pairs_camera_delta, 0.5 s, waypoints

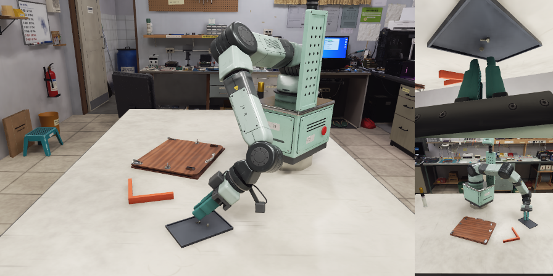R -20 189 815, -70 64 32, -12 33 -94, 12. Camera 487, 1 -94 -33

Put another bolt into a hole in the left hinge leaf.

position x=+2 y=+13 z=+3 rotation rx=+0.7 ry=-3.6 rz=+8.4
